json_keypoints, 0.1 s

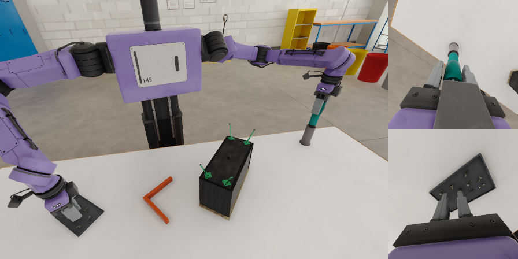R 382 -383 799, -2 7 -100, -96 -27 0, 22. L 344 633 951, 0 0 -100, 33 -94 0, 48. Base. Camera 824 -102 1334, -79 25 -56, 33 94 -4
{"right": {"points": [384.4, -391.8, 919.1, 402.3, -377.2, 799.5, 361.9, -388.5, 799.5]}, "left": {"points": [344.3, 633.2, 1070.7, 354.8, 601.3, 950.6, 332.7, 665.2, 950.8]}, "base": [0.0, 0.0, 0.000]}

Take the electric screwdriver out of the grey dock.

{"right": {"points": [384.5, -391.7, 919.3, 402.3, -377.3, 799.7, 361.9, -388.6, 799.6]}, "left": {"points": [344.3, 632.6, 1058.6, 355.2, 600.8, 938.5, 333.1, 664.8, 938.7]}}
